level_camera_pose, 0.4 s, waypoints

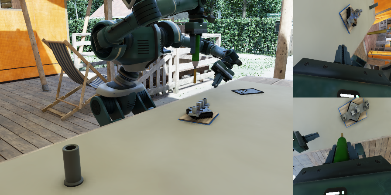R 216 113 1199, 1 100 -2, -67 -1 -74, 32. L 339 291 1299, -52 59 -61, -76 -65 3, 3. Base. Camera 379, 0 26 96, 100 1 0
R554528550501600498433499426032 L585573575448559439424435503003 B500500500

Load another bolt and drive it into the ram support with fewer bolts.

R555528554501600499433500426000 L568572563439533428421471553000
